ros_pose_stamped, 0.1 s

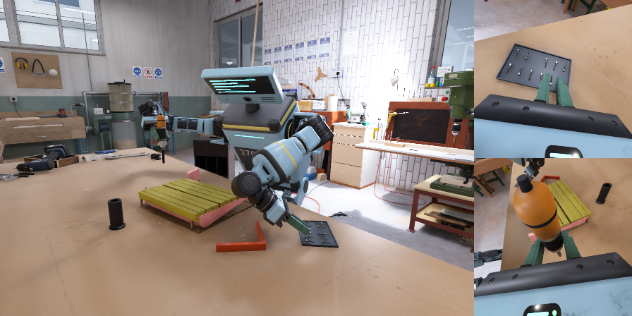R 507 -236 986, 25 78 -57, 95 -30 1, 35. L 568 451 793, -44 67 -60, 84 55 1, 13. Base. Camera 1240 719 1153, -78 -59 -22, -60 80 0
right_pose: {position: {x: 0.5069, y: -0.2360, z: 0.9860}, orientation: {x: -0.714, y: -0.526, z: -0.374, w: 0.271}}
right_gripper: {position: 0.0348}
left_pose: {position: {x: 0.5677, y: 0.4510, z: 0.7933}, orientation: {x: -0.423, y: -0.789, z: -0.214, w: 0.391}}
left_gripper: {position: 0.0131}
base: {forward: 0.0000, left: 0.0000, turn_left: 0.000}

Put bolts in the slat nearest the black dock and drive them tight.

right_pose: {position: {x: 0.5067, y: -0.2360, z: 0.9869}, orientation: {x: -0.713, y: -0.526, z: -0.375, w: 0.272}}
right_gripper: {position: 0.0000}
left_pose: {position: {x: 0.5650, y: 0.4530, z: 0.7870}, orientation: {x: -0.423, y: -0.789, z: -0.214, w: 0.391}}
